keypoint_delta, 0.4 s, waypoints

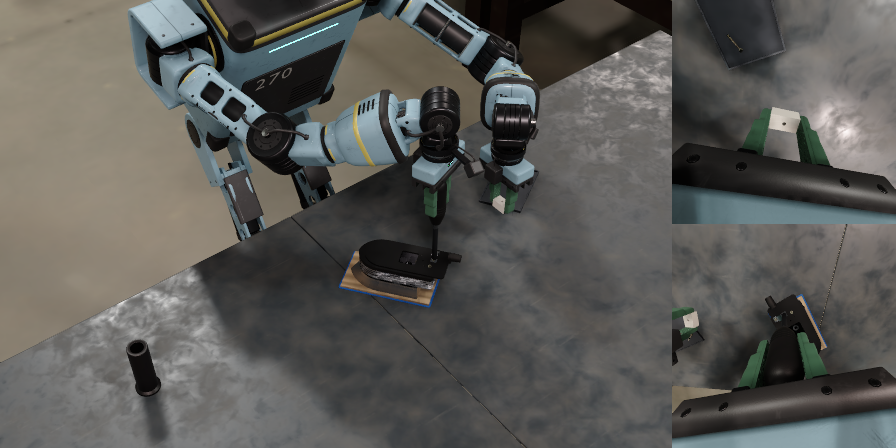R 142 1176 1286, 1 100 -1, -57 0 -82, 35. L 294 1316 1438, 0 100 -1, 57 0 -82, 34. Base. Camera 2164, -3 69 72, 100 4 0

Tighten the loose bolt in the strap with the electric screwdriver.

R500510500480499472520500529 L500500500497500505503500495 B500500500
